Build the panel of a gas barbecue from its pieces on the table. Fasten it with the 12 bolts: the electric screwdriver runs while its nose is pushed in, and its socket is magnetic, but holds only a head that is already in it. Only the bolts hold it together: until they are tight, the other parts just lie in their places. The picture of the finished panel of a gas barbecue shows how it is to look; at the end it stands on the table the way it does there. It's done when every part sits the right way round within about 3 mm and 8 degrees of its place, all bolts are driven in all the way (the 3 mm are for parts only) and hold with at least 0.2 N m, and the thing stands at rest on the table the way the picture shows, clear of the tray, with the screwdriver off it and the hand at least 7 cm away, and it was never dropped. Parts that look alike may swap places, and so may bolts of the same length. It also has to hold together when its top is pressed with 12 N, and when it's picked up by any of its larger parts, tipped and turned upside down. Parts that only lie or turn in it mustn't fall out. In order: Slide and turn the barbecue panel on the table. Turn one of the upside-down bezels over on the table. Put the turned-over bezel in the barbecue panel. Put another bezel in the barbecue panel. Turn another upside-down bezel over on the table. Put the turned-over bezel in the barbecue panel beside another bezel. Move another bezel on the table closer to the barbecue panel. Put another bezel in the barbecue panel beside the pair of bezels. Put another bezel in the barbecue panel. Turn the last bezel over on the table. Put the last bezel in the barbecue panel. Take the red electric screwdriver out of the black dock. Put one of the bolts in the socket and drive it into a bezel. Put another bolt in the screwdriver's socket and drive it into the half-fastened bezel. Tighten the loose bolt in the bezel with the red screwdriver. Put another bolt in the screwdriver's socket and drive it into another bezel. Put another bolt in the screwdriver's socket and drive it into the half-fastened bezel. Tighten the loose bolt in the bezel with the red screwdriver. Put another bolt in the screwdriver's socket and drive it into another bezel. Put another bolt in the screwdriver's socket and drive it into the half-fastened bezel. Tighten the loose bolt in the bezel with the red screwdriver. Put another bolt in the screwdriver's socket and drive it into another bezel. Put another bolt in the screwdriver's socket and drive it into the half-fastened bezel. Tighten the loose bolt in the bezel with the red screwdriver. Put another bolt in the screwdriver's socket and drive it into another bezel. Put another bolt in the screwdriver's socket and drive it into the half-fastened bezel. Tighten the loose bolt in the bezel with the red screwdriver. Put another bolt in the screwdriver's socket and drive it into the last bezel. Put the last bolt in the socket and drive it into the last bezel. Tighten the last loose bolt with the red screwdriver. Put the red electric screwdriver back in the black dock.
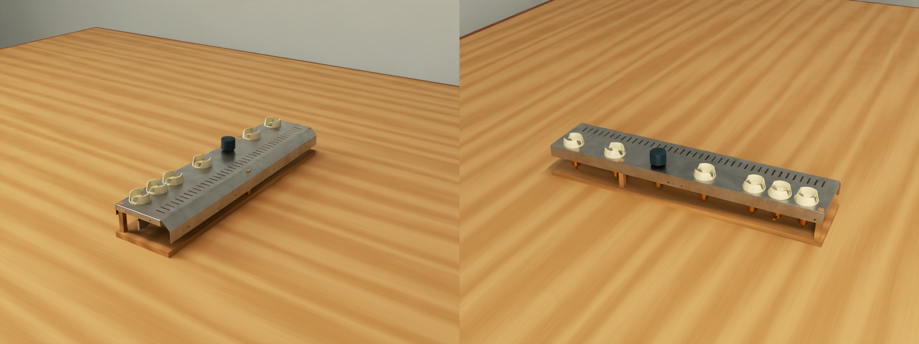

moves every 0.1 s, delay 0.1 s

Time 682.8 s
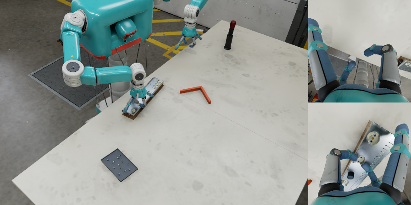C544 R484763516500600500435500576015t500486611i591500613m500514611r409500613e413701503 L554738617500600500556500417030t500522611i596500608m500478611r407500612e581675684

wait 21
Lt500503503i498500502m500497503r498500499
Lt500515510i492500506m500484510r505500503
Lt500531514i484500512m500465514r513500509
Lt500541509i480500512m500460509r518500510
Lt500531502i483500509m500465501r515500508
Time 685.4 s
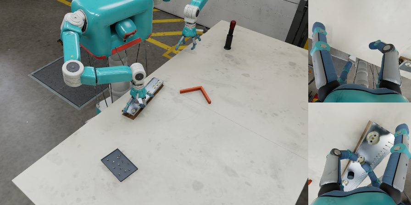C544 R484763516500600500435500576015t500486611i591500613m500514611r409500613e413701503 L554738617500600500556500417076t500544624i586500616m500455624r414500617e581675684

Lt500521498
Lt500510498m500490498r504500502
hold
hold
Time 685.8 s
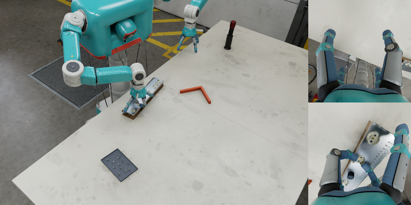C544 R484763516500600500435500576015t500486611i591500613m500514611r409500613e413701503 L554738617500600500556500417126t500572624i573500623m500428623r426500623e581675684

hold
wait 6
L500497501r501500500
L501493502
L504486503t500498501i497500501m500503501r502500501
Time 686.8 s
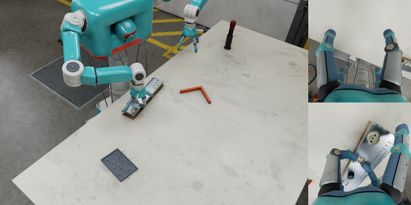C544 R484763516500600500435500576015t500486611i591500613m500514611r409500613e413701503 L554737617500600500556500417126t500573623i573500623m500427623r428500623e581675684

L507477505i496500501r503500501
Rm500499500r499500499 L511469507i497500501m500503501
Rm500499500 L513462509t500499500
Rt500499500m500501500r499500500 L516460511
